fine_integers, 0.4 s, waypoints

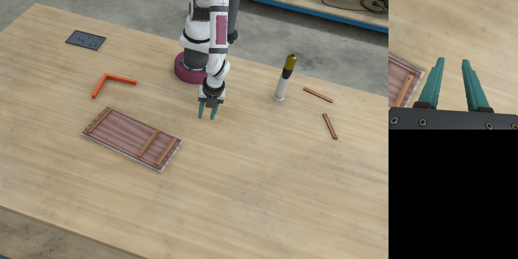R 311 136 848, -13 -7 -99, -28 96 -3, 30. Camera 1196 291 1781, -65 -14 -75, -31 95 9
31104,13599,84825,4209,-29739,716,2987

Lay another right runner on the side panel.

21535,24996,85874,7051,-28127,1070,2987
